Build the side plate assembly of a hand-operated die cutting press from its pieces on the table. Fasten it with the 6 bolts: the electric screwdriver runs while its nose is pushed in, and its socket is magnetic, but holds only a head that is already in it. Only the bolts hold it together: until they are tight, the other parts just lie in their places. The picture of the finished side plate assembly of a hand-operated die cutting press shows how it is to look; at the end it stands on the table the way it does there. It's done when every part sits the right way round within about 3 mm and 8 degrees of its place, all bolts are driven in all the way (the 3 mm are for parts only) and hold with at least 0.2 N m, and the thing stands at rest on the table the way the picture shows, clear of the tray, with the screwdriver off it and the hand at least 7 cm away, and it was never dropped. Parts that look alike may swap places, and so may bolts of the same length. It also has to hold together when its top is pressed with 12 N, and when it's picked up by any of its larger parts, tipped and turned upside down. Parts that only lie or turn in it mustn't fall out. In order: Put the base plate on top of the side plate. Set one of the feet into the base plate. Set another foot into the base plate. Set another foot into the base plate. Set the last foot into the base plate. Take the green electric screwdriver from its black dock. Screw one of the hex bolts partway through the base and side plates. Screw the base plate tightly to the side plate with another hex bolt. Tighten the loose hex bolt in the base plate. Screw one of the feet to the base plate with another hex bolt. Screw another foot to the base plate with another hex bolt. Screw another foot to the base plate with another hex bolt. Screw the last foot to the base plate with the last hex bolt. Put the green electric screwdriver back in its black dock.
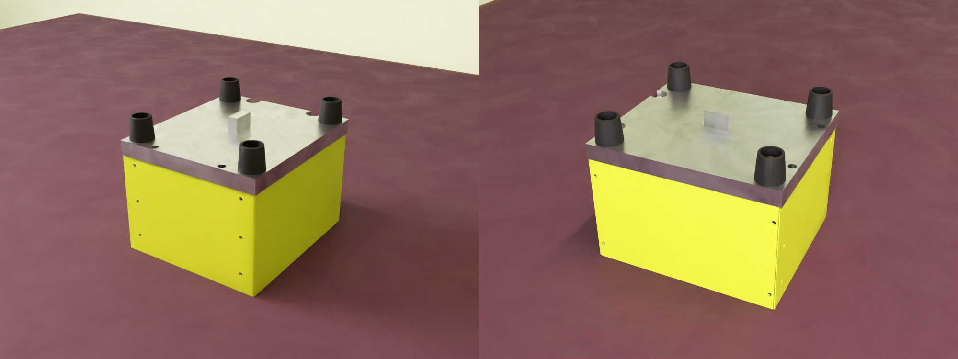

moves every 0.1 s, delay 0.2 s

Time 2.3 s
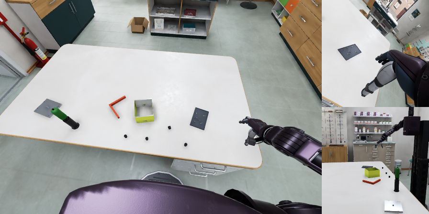C557 R590633304500600501514499599081t513490603i518589604m503589605r489590602l476588586e615563225 E507558

R499500500
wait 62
R499499501
hold
Re503494504
Re504491506
R498501501
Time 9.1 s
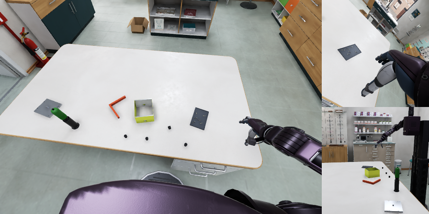C557 R590633304499600501514499599081t513490603i518589604m503589605r489590602l476588586e615562226 E507558

R498500501
Re501496502
hold
hold
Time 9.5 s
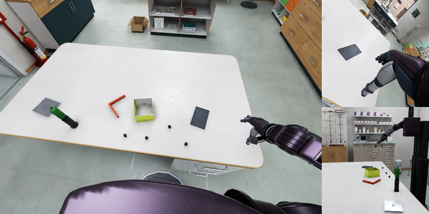C557 R590630304499600501514499599081t513490603i518589604m503589605r489590602l476588586e616558227 E507558

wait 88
Rm500499500
Ri498500500m500487500r500493501l500499501
Ri497500500m500460488r500468497l501483506
Ri496500500m501454471r501447475l505457499
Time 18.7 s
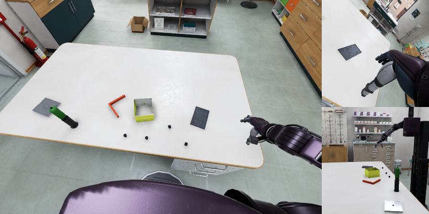C557 R590630304499600501514499599081t513490603i518589604m503588605r489590602l476588586e616557227 E507558

Ri497500500m502466461r502456458l506448476
Rm502486470r501479463l504466460
Rr500498480l501490468
Rr500500492l500501485
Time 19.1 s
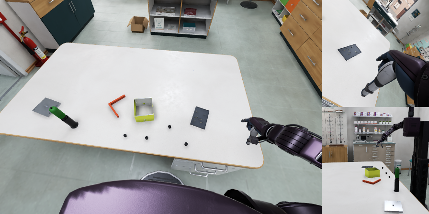C557 R590630304499600501514499599062t513490603i513589604m505538571r491534570l482535574e616557227 E507558

Rm500500499r501500496l500501497
Rr501500498l500500498
Rr500500499
Rr500500499
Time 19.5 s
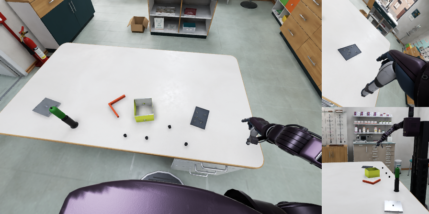C557 R590630304499600501514499599061t513489603i513589604m505537563r492534556l482533550e616557227 E507558

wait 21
E488498
E462494
E432490
E413487
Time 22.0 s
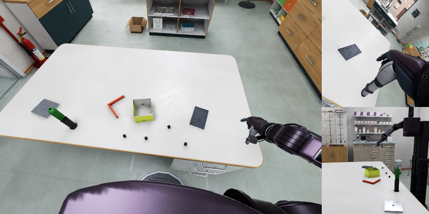C557 R586630308499600501509499600061t513489603i513589604m505537563r492534556l482533550e616557233 E505557

E415487
E438490
hold
hold
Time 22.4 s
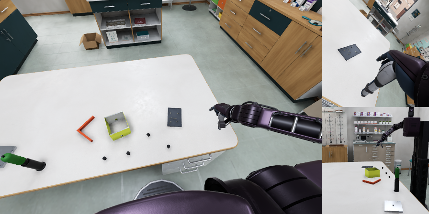C554 R556631332499600501474499597061t513489603i513589604m505537563r492534556l482533550e610558272 E485554

hold
hold
hold
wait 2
B500502501
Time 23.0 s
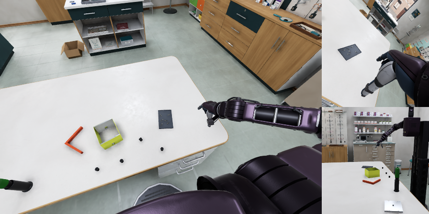C553 R551631335499600501470499595061t513489603i513589604m505537563r492534556l482533550e608558277 E482554

B501508505
B501518512
B501529519
B502540526
B503549532
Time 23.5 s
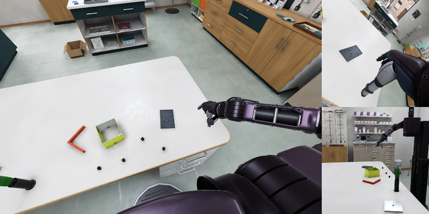C553 R550631334499600500470499595061t513489603i513589604m505537563r492534556l482533550e603558277 E482554

B502555536
B502560540
R500500500 B502565543
B502567544
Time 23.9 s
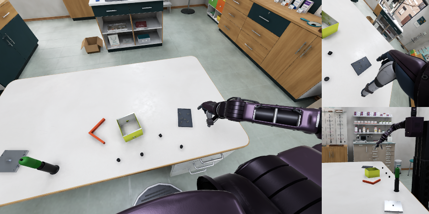C553 R551631334499600501469499595061t513489603i513589604m505537563r492534556l482533550e603558277 E482554

B502566543
B502564542
B502560540
B502555536
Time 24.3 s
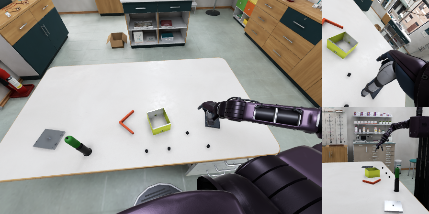C553 R551631335499600501469499595061t513489603i513589604m505537563r492534556l482533550e604558278 E482554

B503547531
B502538525
B502528519
B501518512
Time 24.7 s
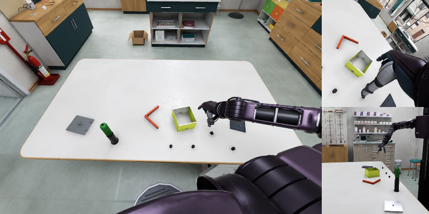C553 R552631335499600501470499595061t513489603i513589604m505537563r492534556l482533550e607558278 E482554

B501508505
B504505505
B510511510
B518520517
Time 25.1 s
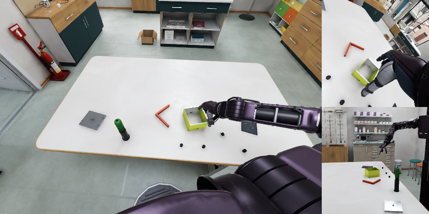C553 R552631335499600501470499595061t513489603i513589604m505537563r492534556l482533550e608558278 E482554

B525528525
B531535531
B535541536
B539546540
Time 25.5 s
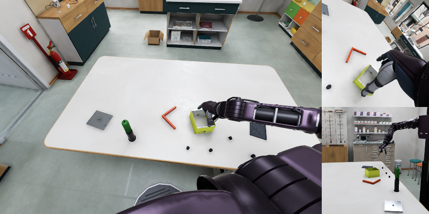C553 R550631335499600501470499595061t513489603i513589604m505537563r492534556l482533550e603558280 E482554

B542549543
B543550544
B543551544
B541549542
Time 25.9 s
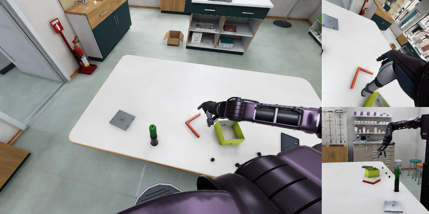C553 R551631335499600501469499595061t513489603i513589604m505537563r492534556l482533550e603558281 E482554

B538546540
B535541536
B530534531
B525528525
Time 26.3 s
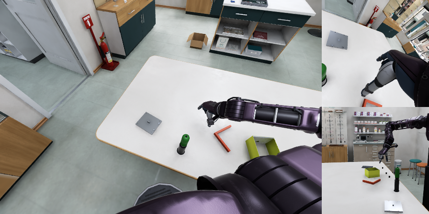C553 R551631335499600500470499595061t513489603i513589604m505537563r492534556l482533550e605558279 E482554

B518520518
B511512511
hold
hold
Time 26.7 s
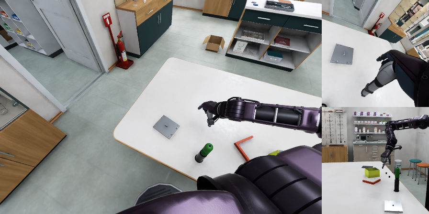C553 R552631335499600500470499595061t513489603i513589604m505537563r492534556l482533550e608557277 E482554

hold
hold
hold
hold
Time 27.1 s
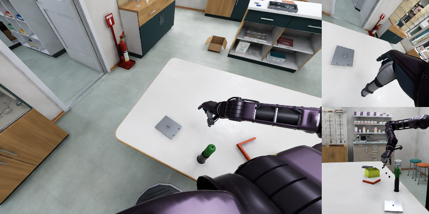C553 R551631335499600501470499595061t513489603i513589604m505537563r492534556l482533550e607558278 E482554

hold
hold
hold
hold
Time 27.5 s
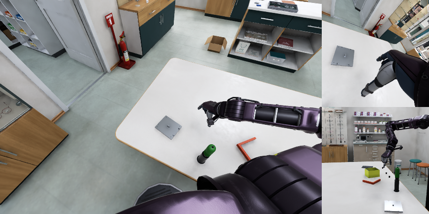C553 R551631335499600501470499595061t513489603i513589604m505537563r492534556l482533550e608558277 E482554

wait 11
Rt500501500i500499500
Rt500506502i500495502
Rt500522504i500479504m500500498r500500498l501500499
Rt500501500i499500500m499500500r499500500l501500500
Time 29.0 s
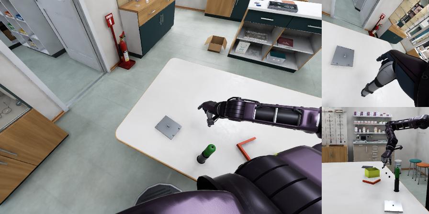C553 R551631335499600501470499595059t513490603i513588604m505537563r492534556l482533550e608558277 E482554

Rm500500501r500500501
Rt500490498m500500501r500500501
Ri500503499
hold
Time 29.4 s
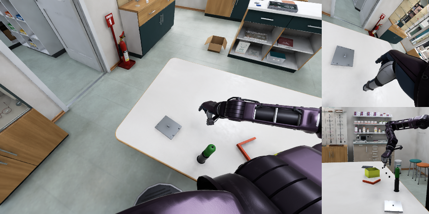C553 R551631335499600501470499595054t513495605i512585605m505537563r492534556l482533550e608558277 E482554

Rt500501500i500499500
Rt500506499i500494499
Rt500506500i500494500
Rt500516502i501484502m500500499r500500499l500500499
Rt500501500i500499499m500500499r500500499l500500501
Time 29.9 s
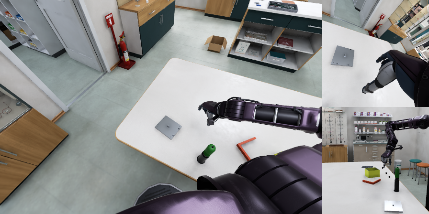C553 R551631335499600501470499595049t513497604i512581604m505537563r492534556l482533550e608558277 E482554

Rt500502495i500494488m500500501r500500501l500500501
Rt500504488i500497487m500500501r500500501
Rt500510493i500497499m500500499r500500499l500500499
Rt501518495i502487499m500500497r500500498l500500498
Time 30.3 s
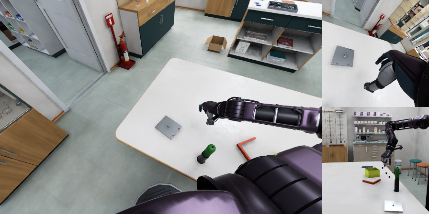C553 R551631335499600501470499595036t513505600i513570596m505537563r492534556l482533551e608558277 E482554

Rt502527493i504474491r500500497
Rt503529488i505470482m500500497l501500498
Rt502519487i503484485m500500497r500500498l501501498
Rt498476501i496524504m500500503r500500502l500500502
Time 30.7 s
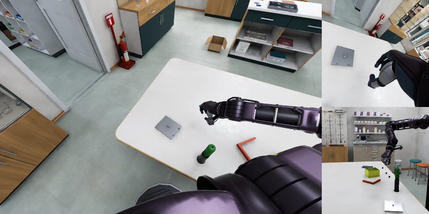C553 R551631335499600501470499595000t514533591i517546588m505537559r492534553l482533548e608558277 E482554

Rt497475503i496526507r500500502l500500501
Rt498477503l500500501
Ri497508501r500500501l500500501
Ri498502500
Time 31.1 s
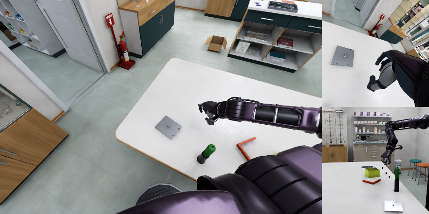C553 R551631335499600501470499595028t512512591i515568592m505537562r492534554l482533549e608558277 E482554

hold
Ri499499499
Rt501505499i500495499
hold
Rt501505500i501495500
Rt500503500i500497500
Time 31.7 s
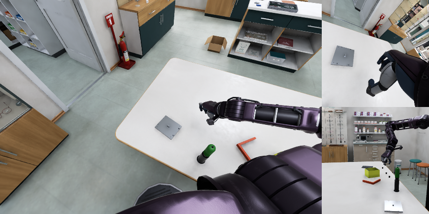C553 R551631335499600501470499595028t513511591i513567591m505537562r492534555l482533550e608558277 E482554

Rt501512497i502488496m500500498r500500498l500500498
Rt502521493i504481491m500500497l501500498
Rt502520493i503482492r500500497l501500498
Rt499490503i498510505m500500502r500500502l500500501
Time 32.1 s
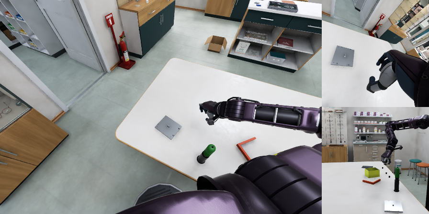C553 R551631335499600501470499595014t514521589i515557589m505537561r492534554l482533549e608558277 E482554

Ri497515506m500500502r500500502
Ri498515505m500500502
Rl500500501
Rt500499500i500500501
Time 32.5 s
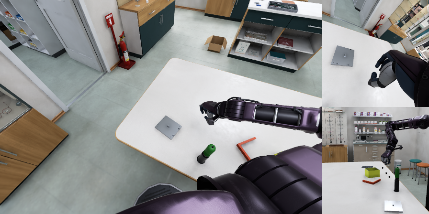C553 R551631335499600501470499595017t513519590i514560590m505537562r492533555l482533549e608558277 E482554

Rt500503499i500497500
Rt501511497i501490497m500500498r500501499l501500499
Rt502518494i503483493m500500497r500500497l501500498
Rt501498501i500502501m500500501r500500501l500500501
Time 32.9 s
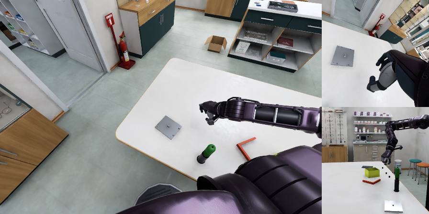C553 R551631335499600501470499595016t513520590i514559590m505537562r492534555l482533550e608558277 E482554

Rt500492503m500500502l500500501
Rt499490503
hold
hold
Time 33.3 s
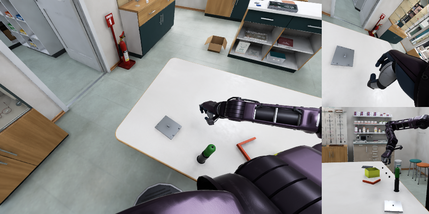C553 R551631335499600501470499595016t514519590i514560591m505536562r492534555l482533550e608558277 E482554

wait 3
R499502500
R499504500499501501500
R498507500499501502500e500505499
R497509499499501503500
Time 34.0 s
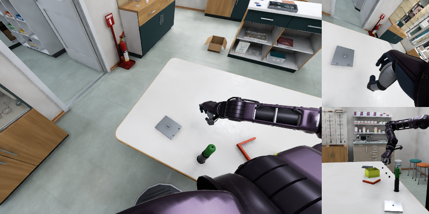C553 R551632335499600500470499595018t514518590i514560591m505537562r492534556l482533550e608559277 E482554

R496512499498502504500e499509499
R494516499498502505500e498513500
R490518499498501506500e496515501
R486520499497500506500e495518503
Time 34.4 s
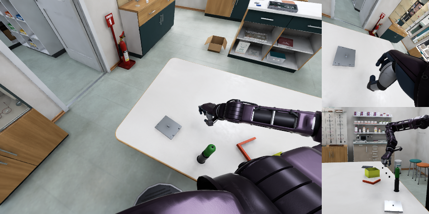C553 R550636334494600498472500596018t514518590i514560591m505537562r492534556l482533550e607563276 E482554

R481521499497499506500e493520505
R476522500497497507500e491521509
R472521500497496507500e488519512
R467521500498494507500e485519516
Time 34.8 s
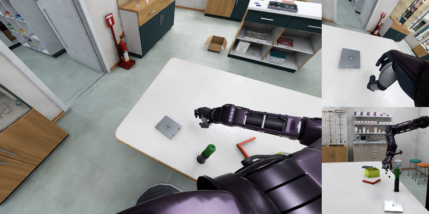C553 R544644334486599494471501596018t514518590i514560591m505537562r492534556l482533550e604571279 E482554

R464520501498492506500e483517520
R462518502499491505500e481515524
R462515504500489503500e479511527
R463513504501488502500e477506529
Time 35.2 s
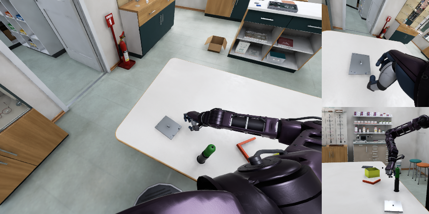C553 R530653334477597489462502593018t514518590i514560591m505537562r492534556l482533550e597579286 E482554

R466510506502487500500e476501530
R471507508503487499500e476496530
R476504510504487497500e477492530
R482502513504487496500e478487529
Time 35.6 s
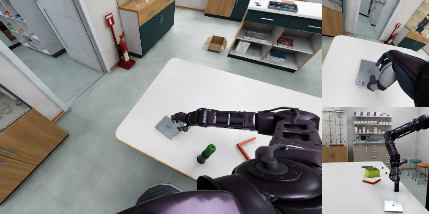C553 R516658337478597487447499585018t514518590i514560591m505537562r492534556l482533550e588580298 E482554

R488500515505488494500e479484527
R493498517506489493500
R497496518506491493500e483482520
R500495518506492494500
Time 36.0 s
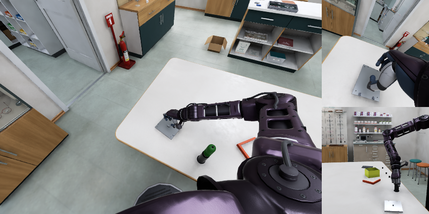C553 R510658342486598490433498574018t514518590i514560591m505537562r492534556l482533550e580574309 E482554

R503494517505493494500e487481515
R504494514505495494500
R504494512504496495500e491485509
R503496508503497497500
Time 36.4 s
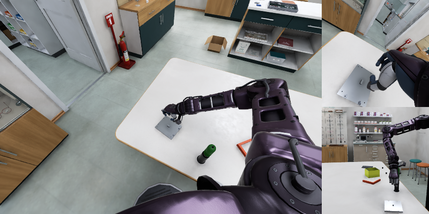C553 R511657350495600497425498566018t514518590i514560591m505537562r492534556l482533550e574568315 E482554

R501497505
hold
hold
hold
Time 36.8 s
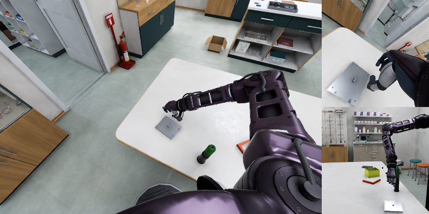C553 R512656354499600500423499563018t514518590i514560591m505537562r492534556l482533550e573566316 E482554

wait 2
R500501499
R500505499
R499512499
R499521499500500499500
R499529500
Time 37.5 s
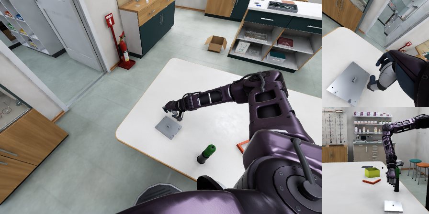C553 R512658354499600500423499563018t514518590i514560591m505537562r492534556l482533550e572567316 E482554

R499538499
R500542498
R499539498
R499532498
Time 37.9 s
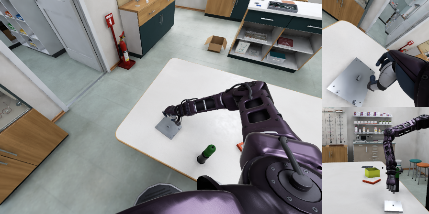C553 R512673353499600500423500563018t514518590i514560591m505537562r492534556l482533550e567579315 E482554

R499522498
R499513498
R500505499
hold
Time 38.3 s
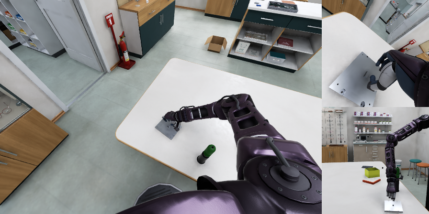C553 R512683353499600500423500563018t514518590i514560591m505537562r492534556l482533550e562587312 E482554

hold
R499500499
hold
hold
hold
